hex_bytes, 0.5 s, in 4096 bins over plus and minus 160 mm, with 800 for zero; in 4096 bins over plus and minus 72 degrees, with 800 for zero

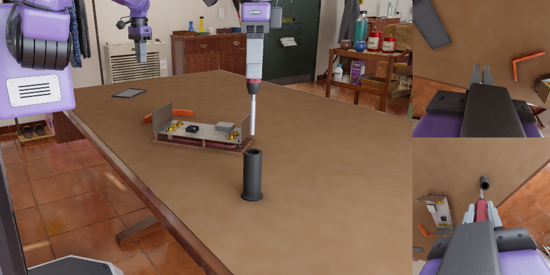R 90 129 710, 0 100 1, -15 1 -99, 28. L -256 212 1456, -1 100 -1, 65 0 -76, 9. Base. Camera 1155, -1 35 94, 100 2 0

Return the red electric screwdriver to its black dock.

8138438538007FF807FFF800800800800800800E59800800800
